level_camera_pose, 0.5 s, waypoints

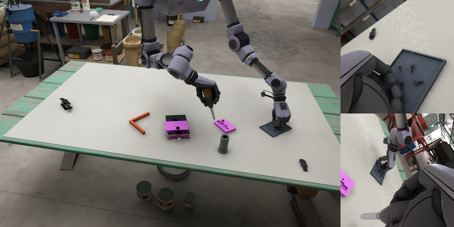R 185 592 930, 30 91 -28, 90 -18 40, 23, tips 14 27 124, 22 65 126, 5 64 125, -12 57 122, -31 59 109. L 584 826 1061, 0 100 -1, -6 1 100, 0, tips 15 -40 109, 21 -52 109, 5 -44 74, -11 -40 66, -27 -38 60. Base. Camera 827, 1 58 82, 100 -1 0
R546648482530591472590482540023t500500500i500500500m500500500r500500500l500500500 L646707515500600499494501600000t500500500i500500500m500500500r500500500l500500500 B500500500

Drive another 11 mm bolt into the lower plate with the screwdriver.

R546648483530591472590482540008t506538483i498474489m499490495 L646707515500600499494501600001t501497498i500502498m500500496r500500496l500500497
